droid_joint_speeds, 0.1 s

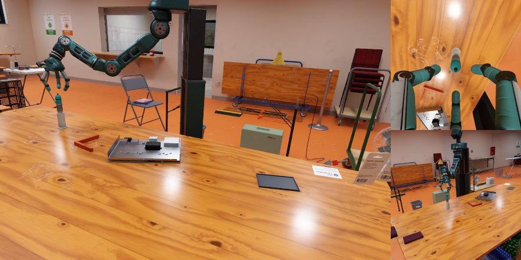R joints 2 45 80 25 -92 148, 635 30 231, 0 0 -100, -78 -62 0, 70, tips 0 -43 151, 38 22 151, -38 22 151. Torso joints 686. Base. Camera 195 1480 494, -22 -92 -34, -98 21 5

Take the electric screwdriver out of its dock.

[-0.01, -0.14, -0.18, 0.00, 0.29, -0.13, 0.53, 0.000, 0.000, 0.000, 0.000, 0.000, 0.000, 0.000, 0.000, 0.000, 0.000, 0.000, 0.000, 0.00]
